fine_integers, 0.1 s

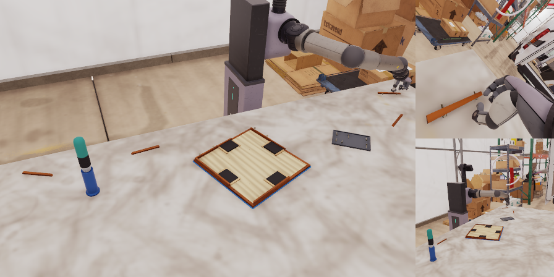R 528 -382 22, -1 9 -100, 100 10 0, 9, tips 15 24 90, 14 55 92, 5 36 62, -9 33 55. Base. Camera -853 -1494 914, 27 74 -61, 94 -35 0
52767,-38163,2187,-20616,-22742,-961,943,1457,2366,9018,1447,5513,9159,503,3625,6195,-866,3349,5497,0,0,0

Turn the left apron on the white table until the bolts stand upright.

52445,-37540,2181,-16069,-26291,-592,1077,1459,2309,9021,1432,5541,9154,500,3629,6237,-872,3422,5433,12,-5,0
